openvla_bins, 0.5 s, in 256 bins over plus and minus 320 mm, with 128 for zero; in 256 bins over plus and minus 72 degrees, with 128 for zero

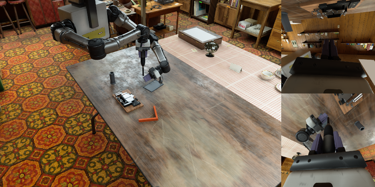R 16 -267 1534, 2 78 63, -100 3 -1, 32. L 38 -109 1670, -84 53 -4, 28 38 -88, 2. Base. Camera 1083, -2 -79 -62

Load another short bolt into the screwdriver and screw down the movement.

129 131 130 128 128 128 0 128 128 128 128 128 128 0 128 128 128
